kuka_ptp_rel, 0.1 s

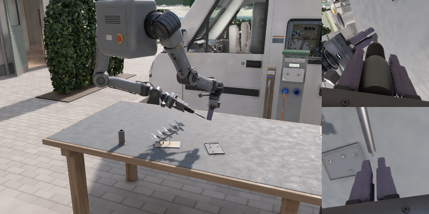R joints 31 -8 -7 43 7 -91 49, 510 -139 146, -29 0 -96, 69 69 -21, 11. L joints -10 15 -30 94 -21 -13 68, 408 -17 213, 56 -70 -45, 8 59 -80, 37. Torso joints 665. Base. Camera -932 -1284 820, 63 71 -31, 74 -67 -1

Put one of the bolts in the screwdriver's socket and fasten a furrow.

R: PTP_REL {A1 -0.20, A2 0.32, A3 0.08, A4 0.11, A5 -1.16, A6 0.38, A7 -1.36}
L: PTP_REL {A1 -1.00, A2 0.14, A3 0.01, A4 1.89, A5 0.48, A6 -1.98, A7 0.38}
L: GRIP(0.0)
